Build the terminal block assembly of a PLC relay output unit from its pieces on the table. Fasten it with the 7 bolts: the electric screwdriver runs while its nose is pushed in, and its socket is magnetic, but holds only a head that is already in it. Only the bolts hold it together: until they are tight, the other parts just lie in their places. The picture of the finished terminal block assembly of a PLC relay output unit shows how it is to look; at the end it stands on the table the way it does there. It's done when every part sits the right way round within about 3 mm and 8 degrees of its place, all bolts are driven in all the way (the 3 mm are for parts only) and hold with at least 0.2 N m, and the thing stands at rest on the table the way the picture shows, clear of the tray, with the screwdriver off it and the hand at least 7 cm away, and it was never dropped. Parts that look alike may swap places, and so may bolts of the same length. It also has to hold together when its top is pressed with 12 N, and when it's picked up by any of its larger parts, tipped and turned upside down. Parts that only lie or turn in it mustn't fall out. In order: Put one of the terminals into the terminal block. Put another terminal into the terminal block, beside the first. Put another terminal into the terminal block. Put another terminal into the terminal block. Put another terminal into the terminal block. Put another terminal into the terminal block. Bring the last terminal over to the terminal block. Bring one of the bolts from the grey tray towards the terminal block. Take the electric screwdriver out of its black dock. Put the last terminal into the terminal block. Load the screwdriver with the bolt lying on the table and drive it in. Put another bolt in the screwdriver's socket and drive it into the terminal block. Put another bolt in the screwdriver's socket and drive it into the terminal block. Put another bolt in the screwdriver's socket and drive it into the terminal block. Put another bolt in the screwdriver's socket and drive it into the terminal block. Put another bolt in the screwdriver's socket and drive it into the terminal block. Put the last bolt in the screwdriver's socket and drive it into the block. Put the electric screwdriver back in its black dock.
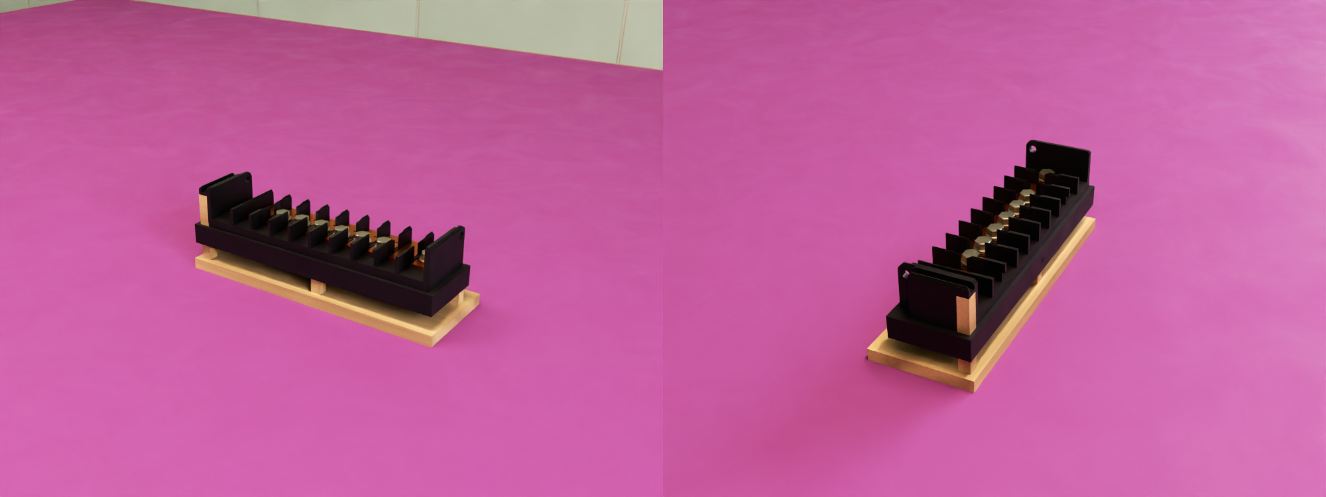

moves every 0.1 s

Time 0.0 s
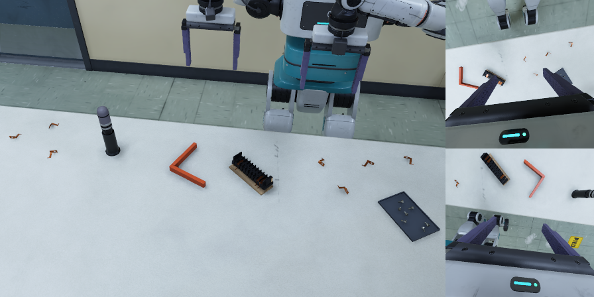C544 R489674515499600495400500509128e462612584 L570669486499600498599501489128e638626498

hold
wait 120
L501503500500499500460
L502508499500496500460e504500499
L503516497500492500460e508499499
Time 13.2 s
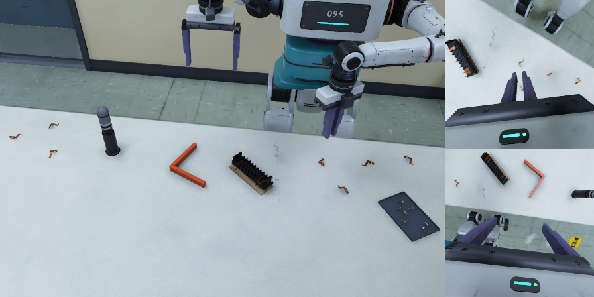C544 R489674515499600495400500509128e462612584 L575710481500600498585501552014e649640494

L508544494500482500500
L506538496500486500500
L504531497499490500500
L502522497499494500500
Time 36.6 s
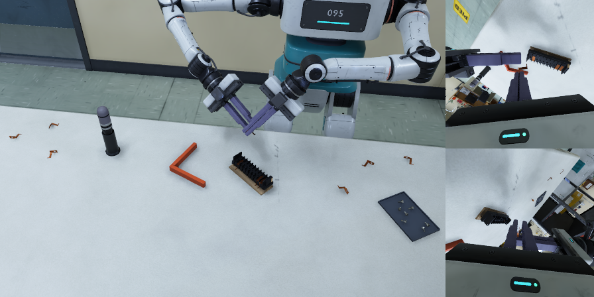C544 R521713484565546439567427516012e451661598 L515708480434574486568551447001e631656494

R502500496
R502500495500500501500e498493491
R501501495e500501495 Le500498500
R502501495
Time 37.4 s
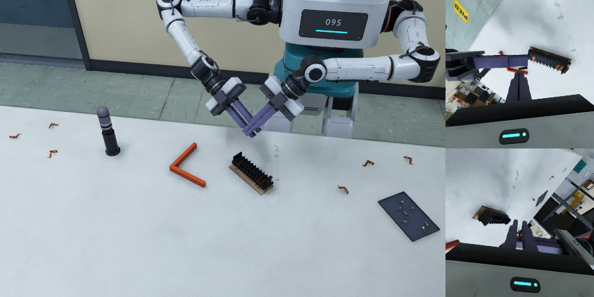C544 R523714480564547439567428516012e450662593 L515708480434574486568551447001e631656494

Re503503501 Le500497500
Re503502501
Re503500501
R500500500500500500488e503500501
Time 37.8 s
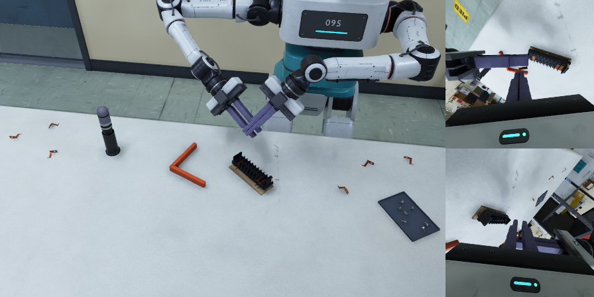C544 R523714480564547439567428516012e450663593 L515708480434574486568551447001e631655494

Le500502499
R500502500
hold
hold
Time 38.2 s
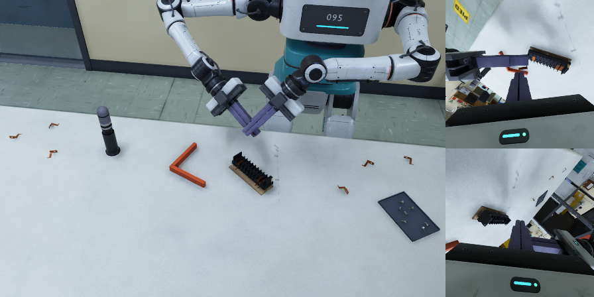C544 R523714480565546439567428516000e450664593 L515708480434574486568551447001e631656494

hold
hold
hold
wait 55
L500500500499500500515
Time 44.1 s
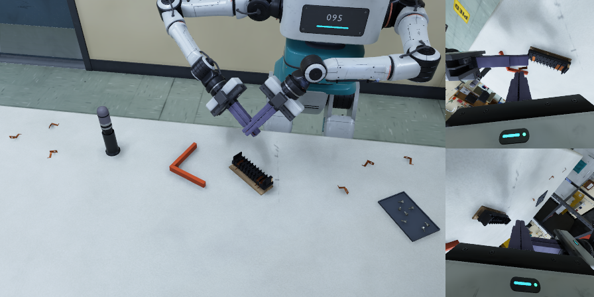C544 R523714480564547439567428516000e450664593 L515708480434574486568551447001e631656494

L500500500500500500511
hold
hold
hold
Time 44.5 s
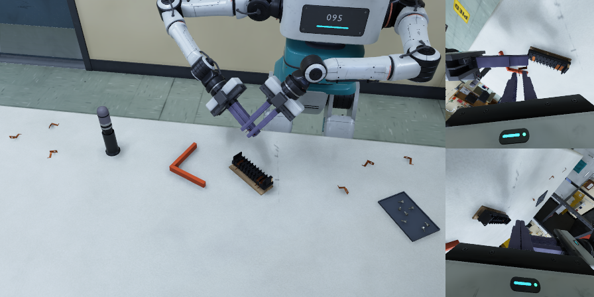C544 R523714480564547439567428516000e450664593 L515708480434574486568551447012e631656494

L501499500
L504497499
L510492500
R500500499499499502500 L517487501501499500500
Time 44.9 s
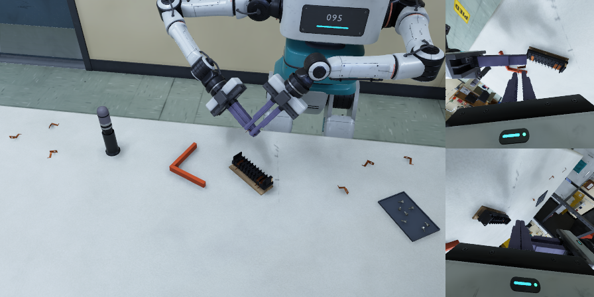C544 R523714480564547439568428517000e450664593 L518706480434574486568551447012e634655494

R499501499498497506500 L524487501503497498500
R497502498497494511500 L531491500506494496505
R495503496495490517500 L539498500510490495500
R492504494493487523500 L546505499512486494500
